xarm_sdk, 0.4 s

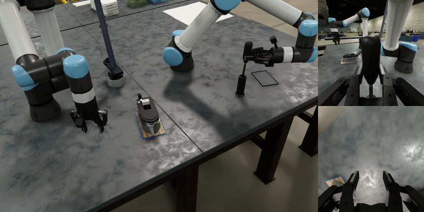R 499 -279 169, -1 0 -100, -57 -82 1, 57. L 489 521 229, -57 -82 -3, -82 57 0, 35. Camera 1306 -400 865, -70 36 -62, 49 87 -5
right.set_servo_cartesian([499.3, -279.4, 169.1, 179.6, 0.1, -35.0])
right.set_gripper_position(564)
left.set_servo_cartesian([488.8, 520.9, 228.5, 176.5, -88.4, -121.2])
left.set_gripper_position(350)

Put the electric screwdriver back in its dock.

right.set_servo_cartesian([499.3, -279.5, 169.1, 179.6, 0.0, -35.0])
left.set_servo_cartesian([489.3, 519.9, 167.8, 177.4, -88.0, -122.2])
left.set_gripper_position(253)
